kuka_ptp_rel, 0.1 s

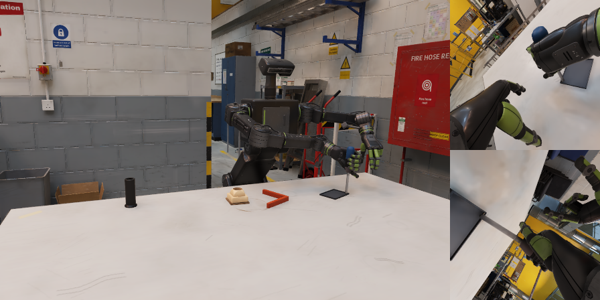R joints 77 3 -96 89 3 -67 3, 587 113 128, 91 -32 -27, 29 95 -14, 0, tips 65 96 79, 21 44 87, 5 39 82, -11 36 77, -29 44 74. L joints 72 66 -69 112 66 -66 33, 500 268 122, -1 0 -100, -97 26 1, 96, tips 15 11 123, 23 -104 125, 6 -104 125, -10 -40 66, -21 -40 60. Torso joints 324. Base. Camera 1670 -854 468, -92 33 -19, 34 94 1

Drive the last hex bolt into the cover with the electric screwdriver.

R: PTP_REL {A1 0.13, A2 0.09, A3 0.11, A4 0.24, A5 0.16, A6 -0.15, A7 -0.12}
L: GRIP(95.9)
